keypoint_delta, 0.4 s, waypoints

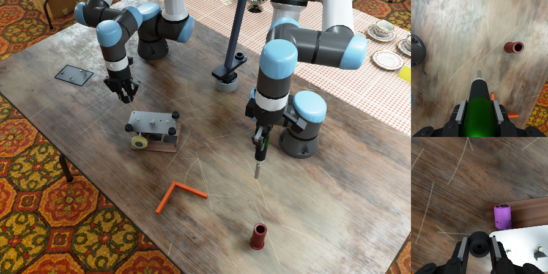R -296 933 944, 1 100 1, 97 -1 -23, 27. L 153 757 601, 0 100 0, -46 0 -89, 31. Camera 1859, 0 78 63, 100 0 0

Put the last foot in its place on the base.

R521530477528500492477500504 L500500500514500526486500473
